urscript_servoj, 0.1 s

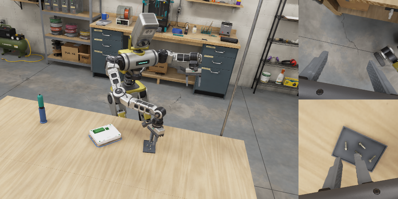R joints 69 19 -68 51 59 -92 118, 582 -205 59, 0 -12 -99, -100 0 0, 25. L joints 77 69 -56 125 89 -104 6, 380 281 265, 21 0 -98, -73 -67 -15, 77. Torso joints 385. Base. Camera 1504 -976 1036, -69 53 -49, 57 82 9
servoj([1.2010, 0.3284, -1.1789, 0.8895, 1.0315, -1.6057, 2.0670]) # right
rq_move(198) # right
servoj([1.3493, 1.2021, -0.9696, 2.1818, 1.5579, -1.8186, 0.0970]) # left
rq_move(75) # left
set_torso([0.385])
set_base([0.000, 0.000, 0.0000])

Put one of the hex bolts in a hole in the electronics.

servoj([1.1899, 0.3200, -1.1768, 0.8686, 1.0218, -1.5896, 2.0933]) # right
set_base([0.000, 0.000, 0.0002])
